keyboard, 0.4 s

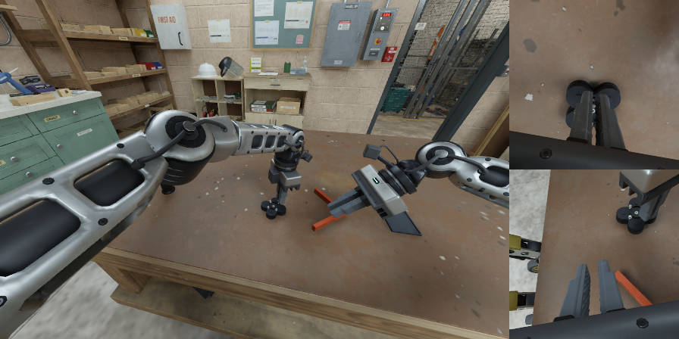R 196 315 283, -71 71 5, 8 0 100, 12. L 86 394 402, -3 100 -4, 29 -3 -96, 6. Base. Camera 440, 0 57 82, 100 0 0

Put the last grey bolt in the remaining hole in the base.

L> d1 f5 x6
